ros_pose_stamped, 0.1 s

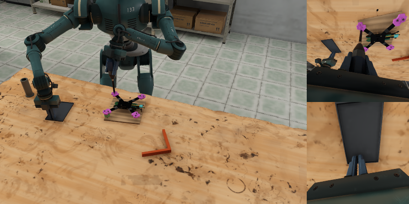R 534 -347 16, 0 0 -100, 4 100 0, 6. L 414 -41 204, 36 -26 -90, 58 81 0, 34. Base. Camera 1518 138 905, -77 3 -63, 3 100 0
right_pose: {position: {x: 0.5339, y: -0.3473, z: 0.0165}, orientation: {x: 0.020, y: 1.000, z: -0.001, w: 0.000}}
right_gripper: {position: 0.0062}
left_pose: {position: {x: 0.4143, y: -0.0406, z: 0.2036}, orientation: {x: 0.296, y: 0.928, z: -0.070, w: 0.216}}
left_gripper: {position: 0.0344}
base: {forward: 0.0000, left: 0.0000, turn_left: 0.000}

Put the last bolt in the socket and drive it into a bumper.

right_pose: {position: {x: 0.5290, y: -0.3452, z: 0.0185}, orientation: {x: 0.020, y: 1.000, z: -0.001, w: 0.001}}
right_gripper: {position: 0.0003}
left_pose: {position: {x: 0.4139, y: -0.0405, z: 0.2048}, orientation: {x: 0.296, y: 0.928, z: -0.070, w: 0.216}}
left_gripper: {position: 0.0000}
base: {forward: 0.0000, left: -0.0001, turn_left: 0.000}
